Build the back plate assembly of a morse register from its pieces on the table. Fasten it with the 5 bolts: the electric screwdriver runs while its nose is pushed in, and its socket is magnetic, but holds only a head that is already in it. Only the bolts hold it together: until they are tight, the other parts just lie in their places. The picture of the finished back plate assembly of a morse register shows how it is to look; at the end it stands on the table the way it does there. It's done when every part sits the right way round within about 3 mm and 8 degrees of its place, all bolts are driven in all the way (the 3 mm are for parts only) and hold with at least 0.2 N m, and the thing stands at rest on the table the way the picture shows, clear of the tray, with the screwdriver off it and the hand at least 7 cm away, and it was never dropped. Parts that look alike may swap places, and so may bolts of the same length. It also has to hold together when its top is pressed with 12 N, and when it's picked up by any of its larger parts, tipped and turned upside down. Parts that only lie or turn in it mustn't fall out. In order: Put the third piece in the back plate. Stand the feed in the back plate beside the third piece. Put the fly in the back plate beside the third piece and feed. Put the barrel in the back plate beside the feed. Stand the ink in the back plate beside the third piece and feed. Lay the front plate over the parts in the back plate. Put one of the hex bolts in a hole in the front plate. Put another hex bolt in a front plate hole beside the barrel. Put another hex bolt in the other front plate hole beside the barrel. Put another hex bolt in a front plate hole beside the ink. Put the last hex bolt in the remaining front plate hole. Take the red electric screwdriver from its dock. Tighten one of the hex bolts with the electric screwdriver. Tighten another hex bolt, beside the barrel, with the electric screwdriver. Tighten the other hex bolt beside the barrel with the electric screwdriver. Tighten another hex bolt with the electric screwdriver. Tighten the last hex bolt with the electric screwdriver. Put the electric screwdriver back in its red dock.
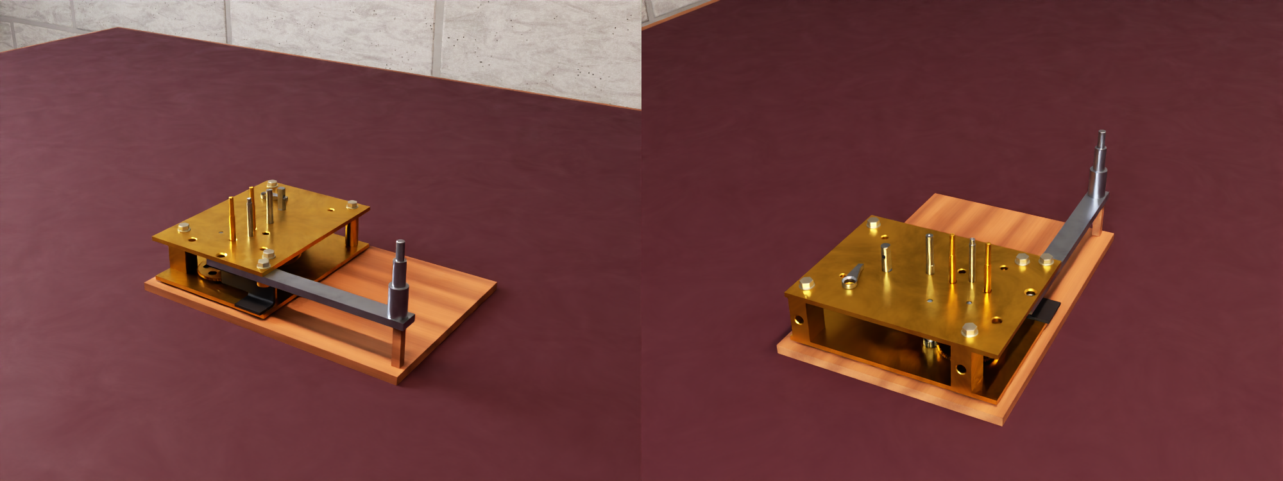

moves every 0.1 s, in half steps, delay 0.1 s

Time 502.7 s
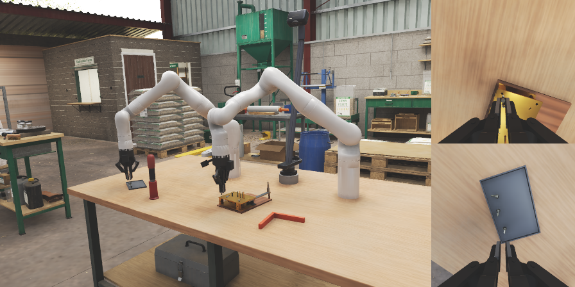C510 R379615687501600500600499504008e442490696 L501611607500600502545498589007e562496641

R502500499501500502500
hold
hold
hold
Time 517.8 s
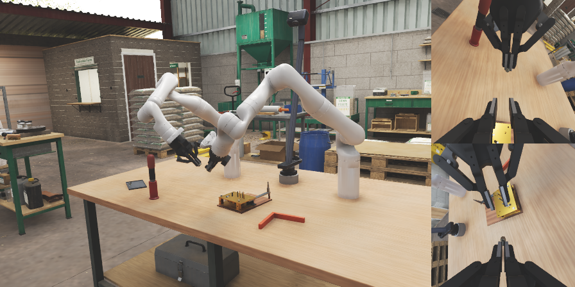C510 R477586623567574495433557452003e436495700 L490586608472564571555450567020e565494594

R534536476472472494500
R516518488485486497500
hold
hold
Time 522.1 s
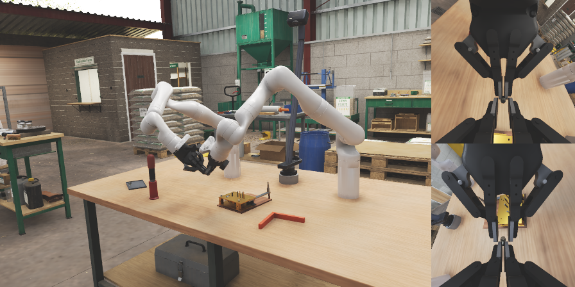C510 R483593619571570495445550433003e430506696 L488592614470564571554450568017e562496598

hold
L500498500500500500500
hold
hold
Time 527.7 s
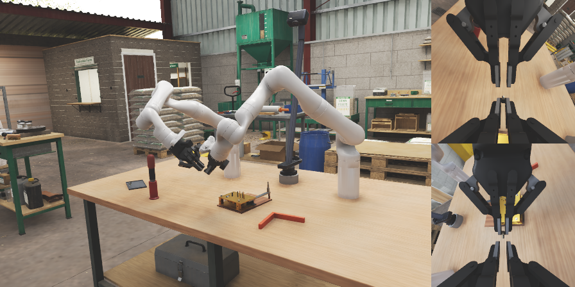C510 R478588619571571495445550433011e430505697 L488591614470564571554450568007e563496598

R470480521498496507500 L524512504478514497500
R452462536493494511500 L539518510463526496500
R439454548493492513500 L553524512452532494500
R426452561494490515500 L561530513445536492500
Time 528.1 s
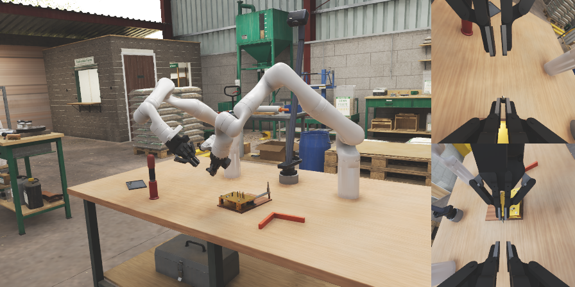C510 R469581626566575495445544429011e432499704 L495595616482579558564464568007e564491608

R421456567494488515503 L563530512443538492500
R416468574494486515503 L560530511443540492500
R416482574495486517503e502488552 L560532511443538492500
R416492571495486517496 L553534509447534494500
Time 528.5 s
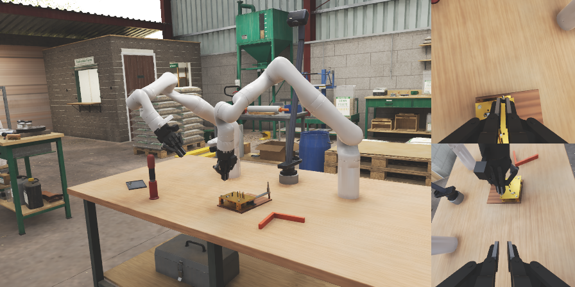C510 R454575639558581496447535423014e434494713 L507601618497595531578483560007e568486624

R417496566497488515500 L545540508454530493500
R415500567497488515500 L528540503468520495500
R415504570497486515500 L514536502
R413506571497486515500 L503520498
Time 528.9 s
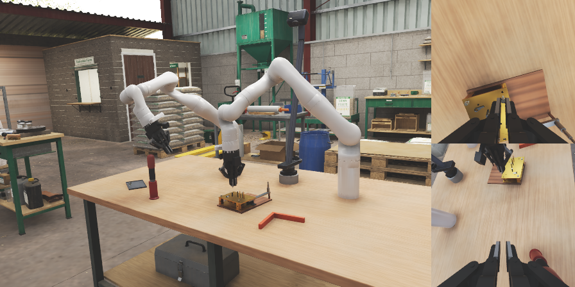C510 R434574656548588498451525417010e435493725 L514610619503600503588496548007e572486644

R418504570497486515500 L502510499500500500500
R414504572497488515500
R416502574497488515500
R414504572497488515500e494512538
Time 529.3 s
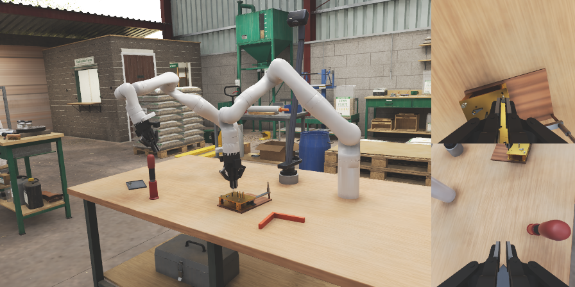C510 R419574669540592499456518412010e435493731 L515611619503600503588496548007e571487644

R412504566497488515500
R413510564497486515500
R415518567495486517500
R418534567496486518500
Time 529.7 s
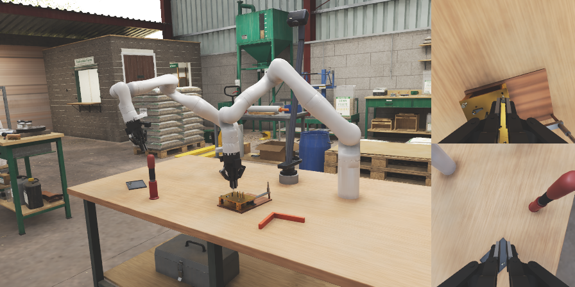C510 R399576685528596499464510407010e433497739 L515611619503600503588496548007e571487644

R421546565496486518503
R429564556498484517503
R436576555499486518497
R447586542498484517500e489534541
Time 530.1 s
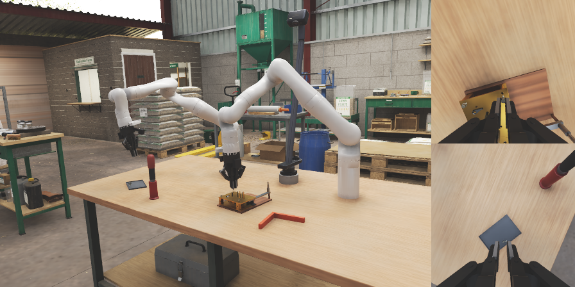C510 R384589697517599500473504404012e431502747 L515611619503600503588496548007e571487644

R453590540498486517500
R458594533498486517500
R459592532501486517500
R464580528501488514500
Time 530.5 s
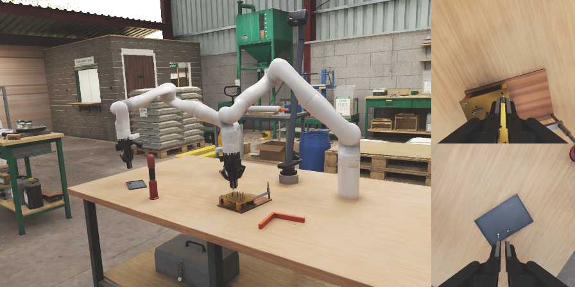C510 R374608706506600500483501401007e428509754 L515611619503600503588496548007e571487644

R472562519499492511500e491532525
R483534511499494508500
R494516505
hold
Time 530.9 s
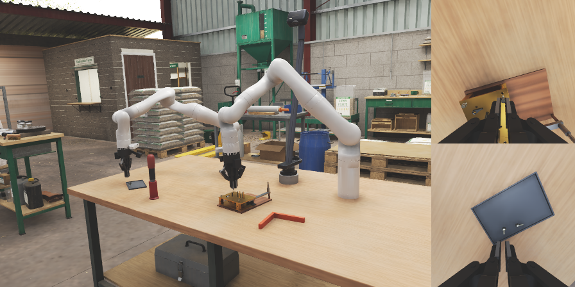C510 R370616709501600500488500401007e427514757 L515611619503600503588496548007e571487644

R502500499
hold
hold
hold
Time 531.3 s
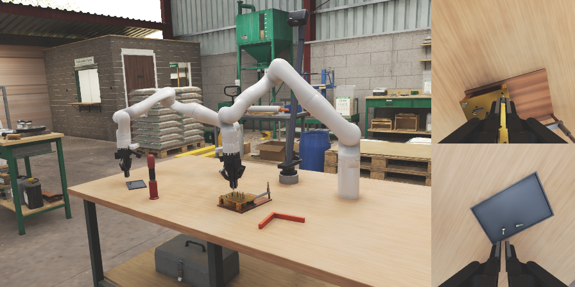C510 R370616709500600500487500401007e427514757 L515611619503600503588496548007e571487644

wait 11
L500504500
L500508500
L500512500
L499508498
L499506498
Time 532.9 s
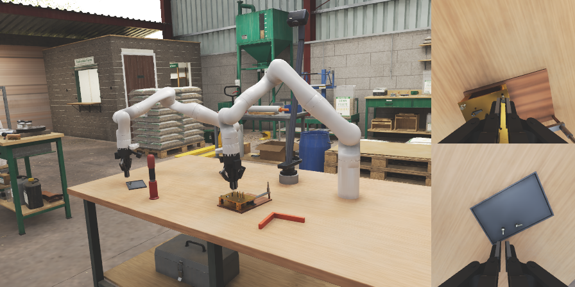C510 R370616709500600500487500401007e427514757 L515612619503600503588496548007e570488644

hold
L501504502
L501504502
L500506500
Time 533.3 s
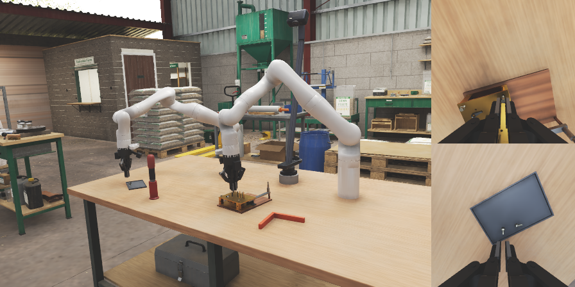C510 R370616709500600500487500401007e427514757 L514613619503600503588496548007e570488644

L500506500
L500508500
L500506500
L500504500
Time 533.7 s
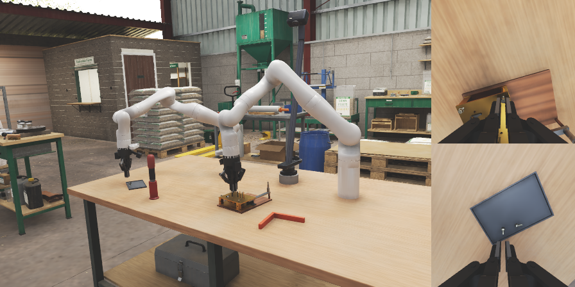C510 R370616709500600500487500401007e427514757 L514615619503600503588496548007e569489644

hold
hold
hold
hold
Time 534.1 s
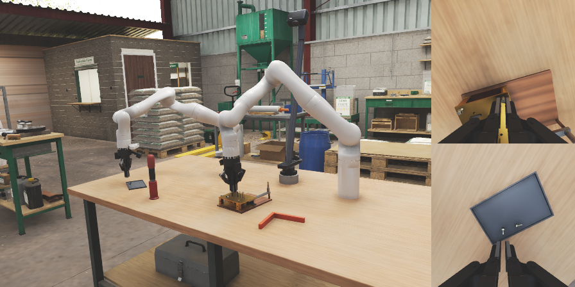C510 R370616709500600500487500401007e427514757 L514615619503600503588496548007e569489644

hold
hold
hold
hold
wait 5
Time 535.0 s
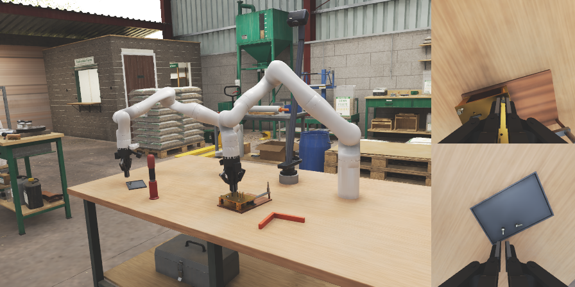C510 R370616709500600500487500401007e427514757 L514615619503600503588496548007e569489644

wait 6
L500500500500500500514
R500508500 L500500500500500500506
R500518500
R503528500
R502532499
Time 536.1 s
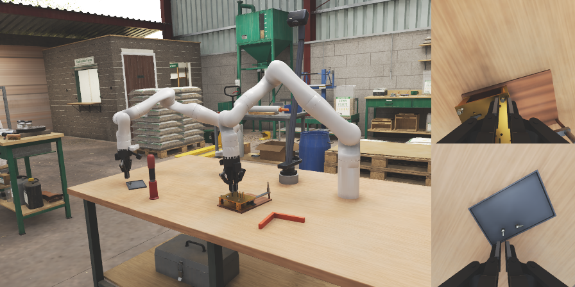C510 R370620709500600500487500401007e427515757 L514615619503600503588496548013e569489644

R500528500 L499494498
R500522500 L499484498
R503514500 L499470498
R507512499 L500462500
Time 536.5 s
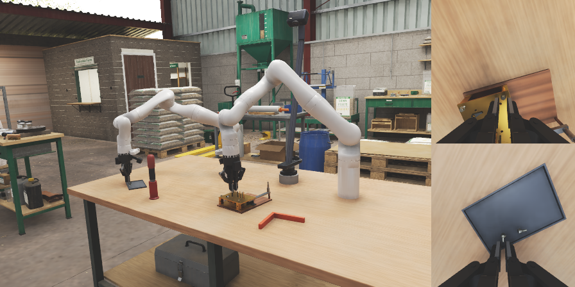C510 R370624709500600500487500401007e425517757 L514612619503600503588496548013e570487644

R511506501 L500462500e515488506
R511500504 L500472500
R514500504 L500486500
R515500506 L500494500
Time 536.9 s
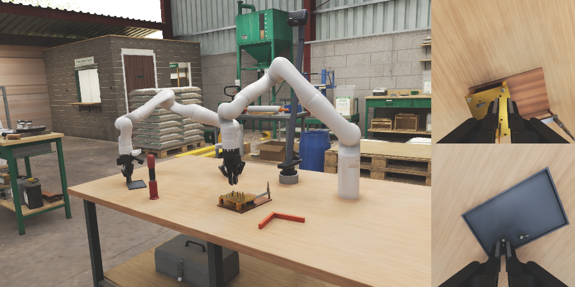C510 R372625709500600500487500401007e426517758 L514606619503600503588496548013e573485644

R511500504
R507498505
hold
R500498500500502500507
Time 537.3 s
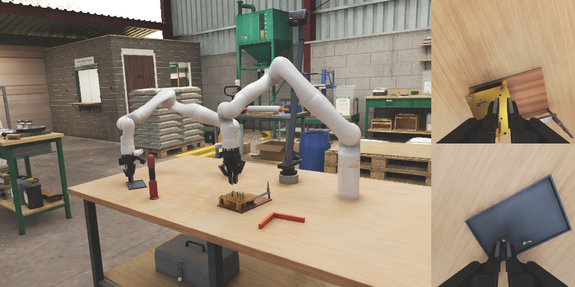C510 R375625710500600500487500401007e427516759 L514606619503600503588496548013e573485644

hold
R499500498
R499500498
hold
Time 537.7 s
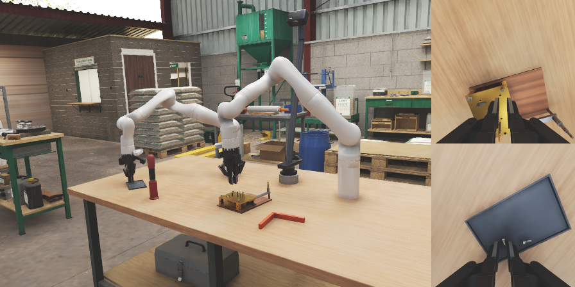C510 R374625710500600500487500401014e427515759 L514606619503600503588496548013e573485644

R499500498
R497500500
R497502500
R498506501
R500506500
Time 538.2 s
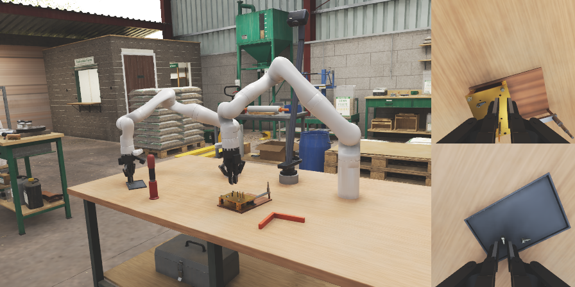C510 R374625709500600500487500401014e427516759 L514606619503600503588496548013e573485644

R500504500
R500502500
R500502500500500500486
hold
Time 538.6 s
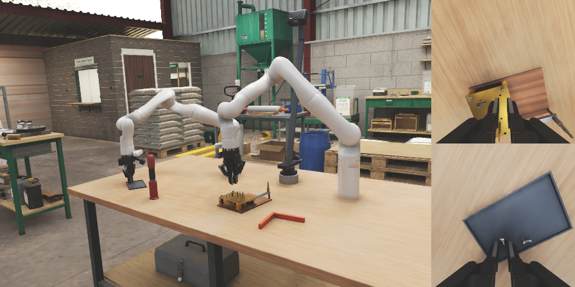C510 R374626709500600500487500401014e427516759 L514606619503600503588496548013e573485644

hold
hold
hold
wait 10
R501492502 L500490500
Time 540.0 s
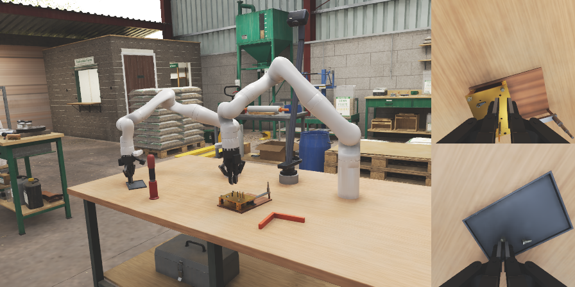C510 R374626709500600500487500401003e427516759 L514606619503600503588496548013e573485644

R501476502 L497476500503500500505
R503452500 L485464494514492502500
R509432498499502498500e518470504 L470460485532478502503
R520420490499504493500 L457462478547468504500
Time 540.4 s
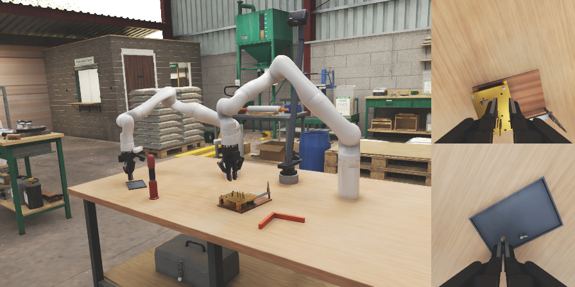C510 R375617709500600500486500401003e429511760 L511600618502599513584491553018e573483637

R530414476501508489500 L448466480552466505500
R538412465502512486500 L448472480553466506500
R542410462500514484500 L449472477553466506503
R546412461500512484500 L449468474553464506500
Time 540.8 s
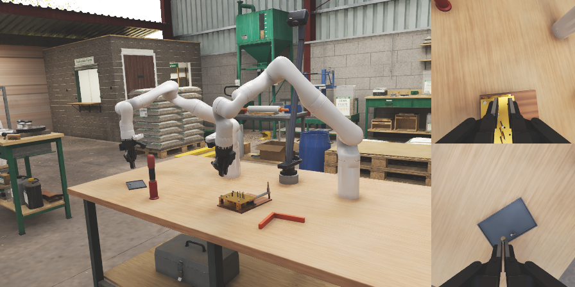C510 R381601705507600500480502402003e432505756 L502593614492590543572475565016e568486621

R552416456500512484500 L449466474555464505504
R560422450502514483500e508474465 L454468477549468507500
R563430448501516482500 L464474480541476506500
R571442442502514480500 L477484490527484505500
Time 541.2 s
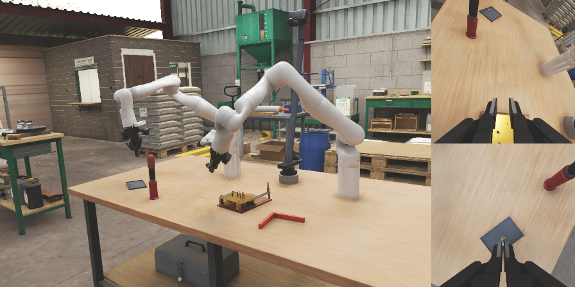C510 R394582694519598499469505405003e436496748 L491586609475568569557453567020e565493598

R575456436504514482500
R578474431505514483500
R581488428505512483500
R584496429505512483500
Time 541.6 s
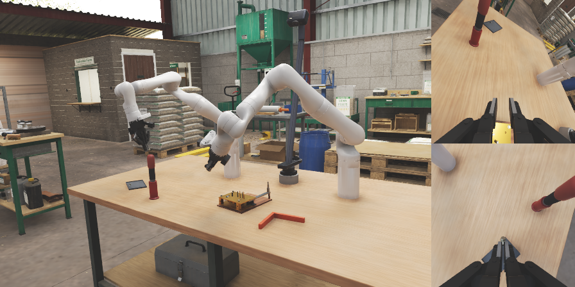C510 R408576682529596499462511408003e437492742 L490585608472564571555450567020e565494595

R584496432503512485500
R582498436503512485500e498498471
R582496436503512485500
R580498434503512485500
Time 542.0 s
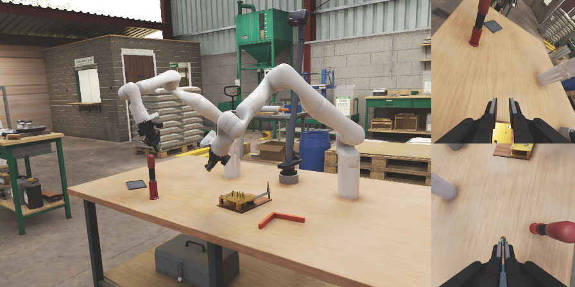C510 R427575666541591500455520413003e437490732 L490585608472564571555450567020e565494595

R579498433503512485500
R579500433503512485500
R582500433503512485500
R582502433503512485500
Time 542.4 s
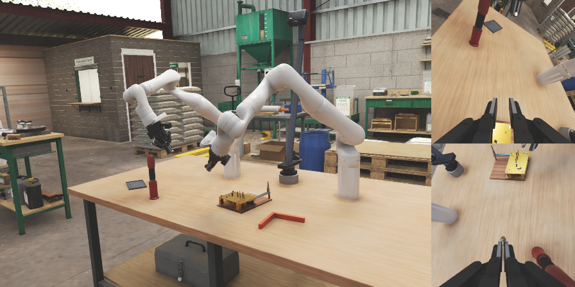C510 R444575652550587499450528418003e437490723 L490585608472564571555450567020e565494595

R579502433503512485500e493510462
R579510433503512485500
R581516431503512485500
R579528433506512485500
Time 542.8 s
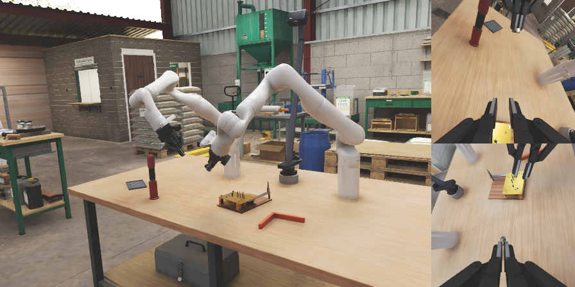C510 R461577638559581497447536423003e436492713 L490585608472564571555450567020e565494595

R575538433506512485500
R572548436506512485500 L500500500502500499500
R567554442506512485500
R557552453504510486500
